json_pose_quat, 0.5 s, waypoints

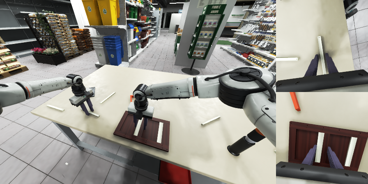R 480 3 19, 0 0 -100, -26 -97 0, 44. L 580 368 13, 0 0 -100, -93 36 0, 30. Base. Head 2 38. Camera 156 4 527, 79 3 -61, 4 -100 0
{"right": {"position": [0.480, 0.003, 0.019], "rotation": [0.002, -0.991, 0.131, -0.001], "gripper": 0.044}, "left": {"position": [0.580, 0.368, 0.013], "rotation": [0.000, 0.565, -0.825, 0.002], "gripper": 0.030}, "base": [0.000, 0.000, 0.000], "head": [0.043, 0.655]}

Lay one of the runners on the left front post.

{"right": {"position": [0.479, 0.003, 0.019], "rotation": [0.000, -0.991, 0.132, 0.000], "gripper": 0.062}, "left": {"position": [0.579, 0.368, 0.014], "gripper": 0.000}}
